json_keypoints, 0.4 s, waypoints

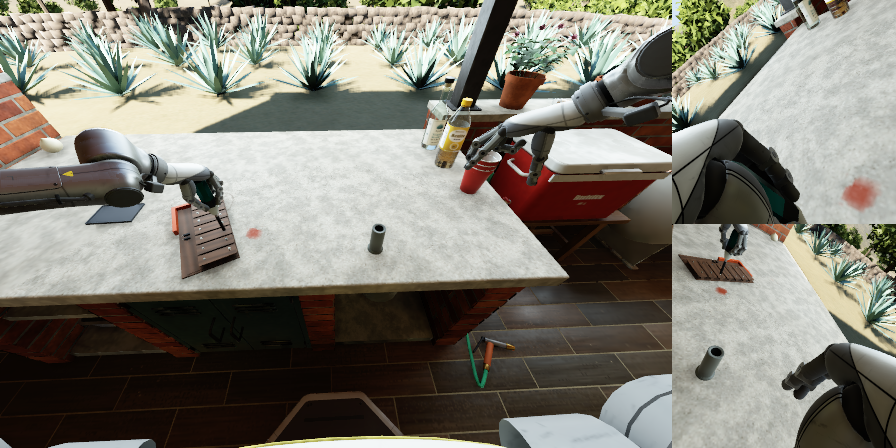R 539 -379 281, 0 0 -100, 64 77 0, 104, tips 9 -10 133, 26 112 135, 7 112 136, -11 43 71. L 623 322 146, 6 -1 -100, -84 53 -6, 21, tips 16 -32 133, 25 -65 135, 7 -75 136, -12 -65 131. Base. Camera 134 -4 552, 69 -3 -72, -4 -100 0
{"right": {"points": [538.9, -378.6, 400.9, 498.8, -425.9, 281.0, 578.4, -331.2, 280.8], "thumb": [8.8, -9.8, 133.1], "index": [25.8, 112.3, 134.9], "middle": [7.1, 112.2, 135.7], "ring": [-11.1, 43.4, 71.1]}, "left": {"points": [615.2, 323.4, 265.3, 605.3, 332.8, 144.3, 640.1, 310.7, 146.8], "thumb": [15.6, -32.2, 132.9], "index": [24.7, -64.5, 134.7], "middle": [7.3, -74.9, 135.6], "ring": [-11.6, -65.5, 130.7]}, "base": [0.0, 0.0, 0.000]}

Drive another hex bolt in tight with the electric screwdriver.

{"right": {"points": [539.2, -378.6, 400.8, 499.2, -425.7, 280.9, 578.5, -331.3, 280.8], "thumb": [9.2, -9.8, 133.7], "index": [26.0, 112.4, 134.6], "middle": [7.1, 112.4, 135.6], "ring": [-11.1, 43.1, 70.3]}, "left": {"points": [615.5, 322.9, 261.1, 611.4, 328.3, 140.6, 633.9, 314.1, 142.1], "thumb": [10.7, -56.4, 123.9], "index": [23.3, -60.2, 133.5], "middle": [5.8, -58.3, 129.3], "ring": [-11.4, -60.3, 128.9]}, "base": [0.0, 0.1, 0.000]}
